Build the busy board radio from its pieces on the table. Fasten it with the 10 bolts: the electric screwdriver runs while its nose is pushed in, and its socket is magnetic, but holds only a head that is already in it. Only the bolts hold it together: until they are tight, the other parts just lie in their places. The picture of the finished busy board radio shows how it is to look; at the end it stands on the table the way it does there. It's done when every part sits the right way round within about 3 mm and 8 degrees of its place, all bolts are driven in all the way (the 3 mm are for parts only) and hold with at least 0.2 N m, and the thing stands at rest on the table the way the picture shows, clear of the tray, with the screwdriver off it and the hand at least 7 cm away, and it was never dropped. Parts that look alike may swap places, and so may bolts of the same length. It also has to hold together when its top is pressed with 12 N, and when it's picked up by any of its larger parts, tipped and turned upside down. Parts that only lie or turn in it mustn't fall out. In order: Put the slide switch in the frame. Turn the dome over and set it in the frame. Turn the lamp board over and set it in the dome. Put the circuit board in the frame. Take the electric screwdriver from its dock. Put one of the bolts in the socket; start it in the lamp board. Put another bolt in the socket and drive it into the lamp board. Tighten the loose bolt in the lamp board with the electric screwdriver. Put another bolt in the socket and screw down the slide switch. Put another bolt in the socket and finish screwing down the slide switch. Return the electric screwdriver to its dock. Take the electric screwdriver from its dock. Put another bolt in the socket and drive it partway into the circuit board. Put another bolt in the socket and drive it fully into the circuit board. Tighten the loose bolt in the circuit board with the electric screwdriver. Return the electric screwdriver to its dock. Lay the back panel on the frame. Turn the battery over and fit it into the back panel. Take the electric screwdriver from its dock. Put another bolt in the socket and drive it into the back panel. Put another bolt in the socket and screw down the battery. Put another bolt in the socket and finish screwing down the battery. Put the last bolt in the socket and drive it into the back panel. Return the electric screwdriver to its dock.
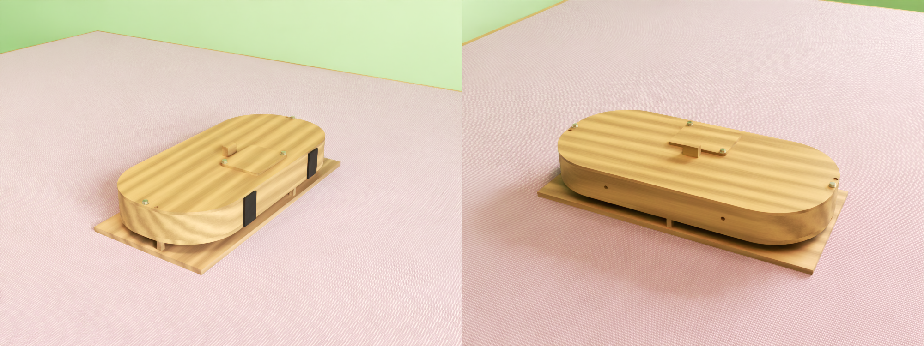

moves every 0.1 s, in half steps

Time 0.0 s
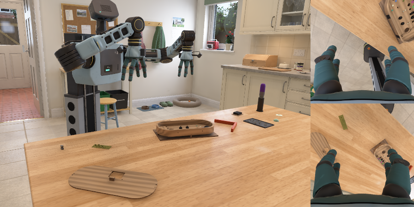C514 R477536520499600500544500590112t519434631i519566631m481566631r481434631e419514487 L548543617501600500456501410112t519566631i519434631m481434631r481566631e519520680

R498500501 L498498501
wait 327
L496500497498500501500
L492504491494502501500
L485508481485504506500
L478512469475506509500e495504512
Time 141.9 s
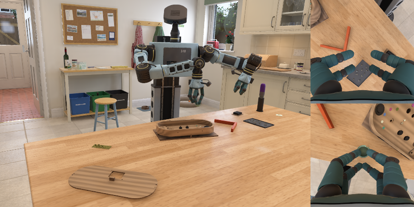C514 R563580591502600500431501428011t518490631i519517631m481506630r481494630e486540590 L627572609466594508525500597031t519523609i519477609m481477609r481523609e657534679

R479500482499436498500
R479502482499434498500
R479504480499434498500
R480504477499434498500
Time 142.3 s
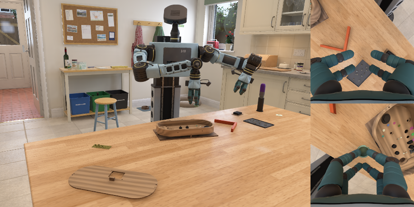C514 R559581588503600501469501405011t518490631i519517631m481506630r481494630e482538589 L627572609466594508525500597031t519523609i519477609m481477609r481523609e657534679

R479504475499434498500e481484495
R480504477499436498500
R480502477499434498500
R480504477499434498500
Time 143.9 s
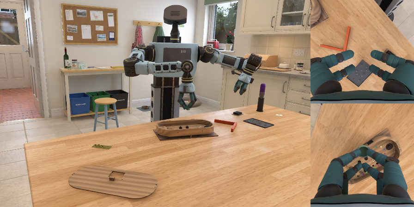C514 R545583571505600502595496470011t518490631i519517631m481506630r481494630e469532588 L627572609466594508525500597031t519523609i519477609m481477609r481523609e657535679

R480504477496434497500
R479502480496434497500
R479502480497436499500
R479502480497436499500
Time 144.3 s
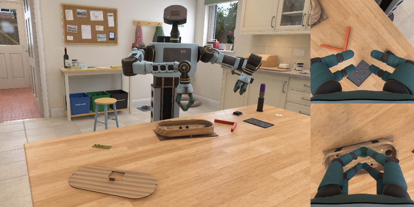C514 R541583567505600502599495509011t518490631i519517631m481506630r481494630e466531588 L627572609466594508525500597031t519523609i519477609m481477609r481523609e657535679

R479502480496434497500
R479502480496434497500
R478500478496434497500
R478502478496434497500
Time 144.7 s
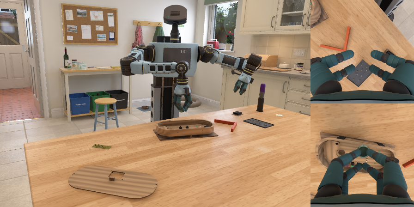C514 R538584563505600502588494546011t518490631i519517631m481506630r481494630e464531588 L627572609466594508525500597031t519523609i519477609m481477609r481523609e657535679

R478502478496434497500
R478502478496434497500
R478500478495436498500
R478500478495436498500
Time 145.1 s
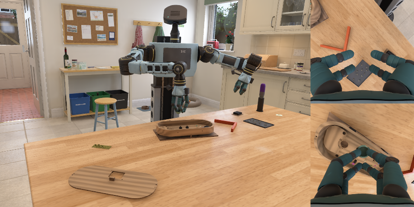C514 R535584558506600502564494577011t518490631i519517631m481506630r481494630e462530589 L627572609466594508525500597031t519523609i519477609m481477609r481523609e657535679

R480502477495434498500
R481504479496434497500
R481504479495434496500
R479502480495436496500
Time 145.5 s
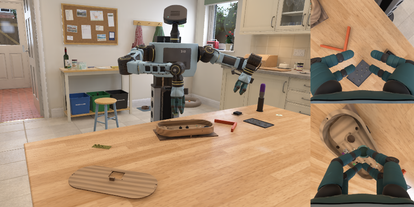C514 R532585554507600502529496596011t518490631i519517631m481506630r481494630e461530589 L627572609466594508525500597031t519523609i519477609m481477609r481523609e657535679

R479500480494436497500
R482500480495440498500
R485500481495446498500e499490498
R487500485496454497500
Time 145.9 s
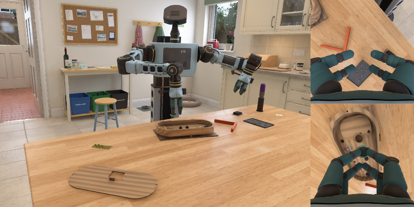C514 R530585550507600502498498600011t518490631i519517631m481506630r481494630e460529589 L627572609466594508525500597031t519523609i519477609m481477609r481523609e657535679

R487500489496462497500
R489500492497468499500
R492500493497478499500
R493500495497484499500
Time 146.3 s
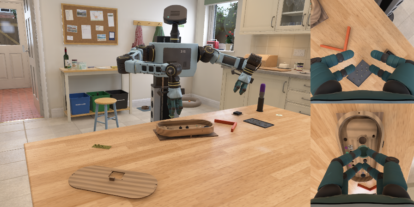C514 R528585548508600502477500597011t518490631i519517631m481506630r481494630e459529589 L627572609466594508525500597031t519523609i519477609m481477609r481523609e657535679

hold
hold
hold
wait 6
R498504501
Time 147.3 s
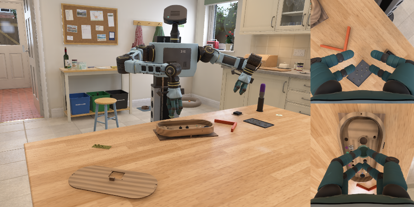C514 R528586547508600501474501597011t518490631i519517631m481506630r481494630e459529589 L627572609466594508525500597031t519523609i519477609m481477609r481523609e657535679

R498512501
R497526502500498500500
R497536504
R497544504501498502500
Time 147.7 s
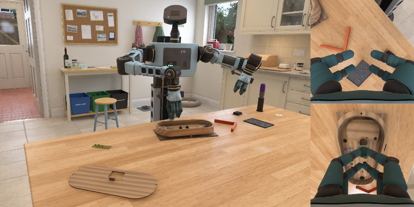C514 R528589547508600502473500596011t518490631i519517631m481506630r481494630e459530590 L627572609466594508525500597031t519523609i519477609m481477609r481523609e657535679

R497546504500498500500
R499546503500498500500
R500544504500498500500
R499536503
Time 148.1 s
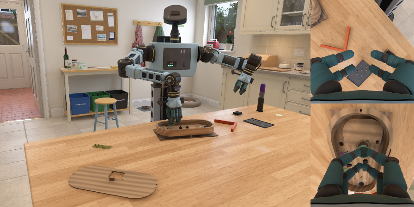C514 R528597548507600502472500596011t518490631i519517631m481506630r481494630e460533590 L627572609466594508525500597031t519523609i519477609m481477609r481523609e657535679

R497526502
hold
hold
R498500501
hold
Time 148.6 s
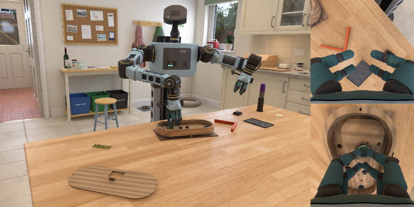C514 R527601548507600502472500596011t518490631i519517631m481506630r481494630e461535590 L627572609466594508525500597031t519523609i519477609m481477609r481523609e657535679

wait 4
R499502503
R499506503
R499512503499502498500
R501514502
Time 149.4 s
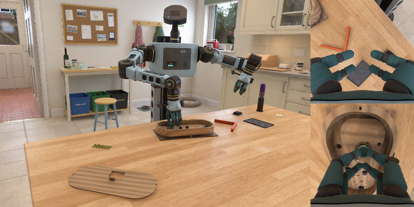C514 R528602548507600502472500596011t518490631i519517631m481506630r481494630e461535590 L627572609466594508525500597031t519523609i519477609m481477609r481523609e657535679

R501512502
R499510503
R498506501
R498504501
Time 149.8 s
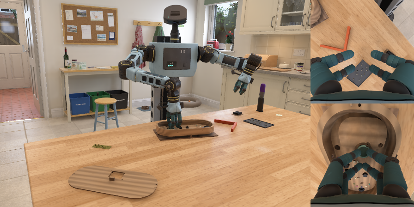C514 R528604548508600502473500596011t518490631i519517631m481506630r481494630e461536591 L627572609466594508525500597031t519523609i519477609m481477609r481523609e657535679

R499504498
R500504500
hold
hold
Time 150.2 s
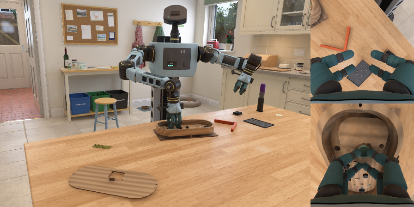C514 R528605548508600502473500596011t519491631i519517631m481506630r481494630e462537591 L627572609466594508525500597031t519523609i519477609m481477609r481523609e657535679

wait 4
Rt500502499m500497499r500503499
Rt500497500i500498499m500502500r500498500
Rt500491500i500503500m500511501r500489501
Rt500487501i500505501m500515501r500485501
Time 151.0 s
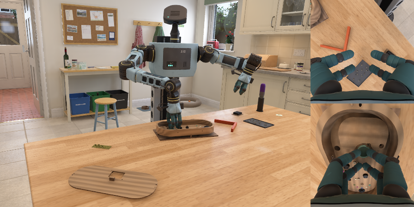C514 R528605548508600502473500596013t519488630i519517630m481509630r481491630e462537591 L627572609466594508525500597031t519523609i519477609m481477609r481523609e657535679

Ri500506501m500514501r500486501
hold
Ri500502500
hold
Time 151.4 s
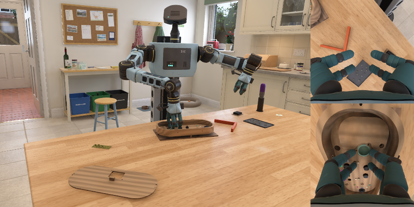C514 R528605548508600502473500596029t519478631i519523631m481522631r481478631e462537591 L627572609466594508525500597031t519523609i519477609m481477609r481523609e657535679

hold
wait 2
R498496501
R497488502
R497474504
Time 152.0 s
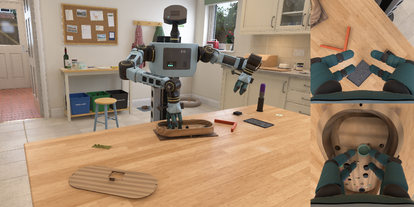C514 R528604548508600502473500596029t519478631i519523631m481523631r481477631e461536591 L627572609466594508525500597031t519523609i519477609m481477609r481523609e657535679

R497458504
R497438502
R496428500e494468494
R497434499
